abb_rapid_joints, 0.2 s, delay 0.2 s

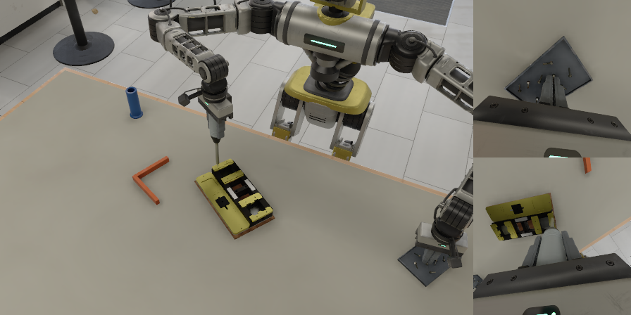R joints 93 52 -87 115 -86 94 -87, 396 -199 957, 1 0 -100, -50 -87 0, 38. L joints 66 71 -87 84 -96 69 22, 419 452 775, 0 0 -100, 15 -99 0, 2. Torso joints 381. Base. Camera 1163 249 1799, -61 -30 -74, -45 89 0
T_ROB_R: MoveAbsJ [92.6,52.4,-87.1,115.3,-86.5,93.8,-86.9], vmax, fine, tool0;
T_ROB_R: g_MoveTo 37.6;
T_ROB_L: MoveAbsJ [65.7,71.1,-87.4,84.2,-96.0,68.9,22.4], vmax, fine, tool0;
T_ROB_L: g_MoveTo 1.7;
Set_torso [381.3];
Set_base [0.0,0.0,0.0];

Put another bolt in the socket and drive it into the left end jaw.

T_ROB_R: MoveAbsJ [92.2,52.4,-87.3,115.4,-87.0,93.4,-86.9], vmax, fine, tool0;
T_ROB_R: g_MoveTo 27.6;
T_ROB_L: MoveAbsJ [65.6,71.0,-87.5,83.9,-96.0,68.7,22.3], vmax, fine, tool0;
T_ROB_L: g_MoveTo 0.3;
